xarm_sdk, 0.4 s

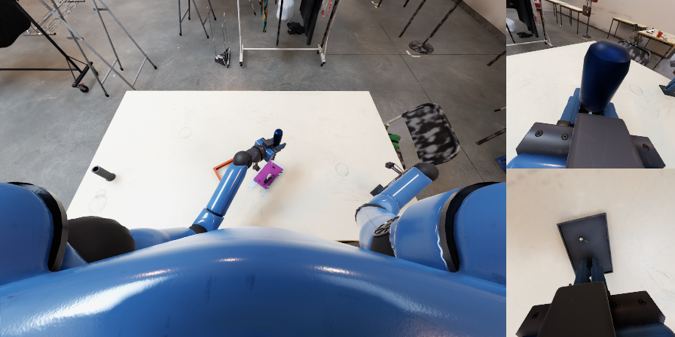R 365 -644 24, 0 0 -100, -57 82 0, 9. L 547 -121 182, 61 -72 -34, -76 -65 0, 35. Base. Head 0 63. Camera 94 0 821, 45 0 -89, 0 -100 0
right.set_servo_cartesian([365.4, -643.8, 24.5, 179.8, 0.0, -145.4])
right.set_gripper_position(79)
left.set_servo_cartesian([546.8, -121.3, 182.3, 179.7, -70.2, -49.4])
left.set_gripper_position(318)
base.move(0.0, 0.0, 0.0)
head.move(0.0, 63.3)

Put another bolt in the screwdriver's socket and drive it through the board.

right.set_servo_cartesian([364.1, -644.1, 14.0, 179.9, 0.1, -145.1])
right.set_gripper_position(88)
left.set_servo_cartesian([546.5, -121.0, 183.1, 179.8, -70.2, -49.5])
left.set_gripper_position(5)
base.move(0.1, 0.1, 0.0)
head.move(0.1, 63.3)
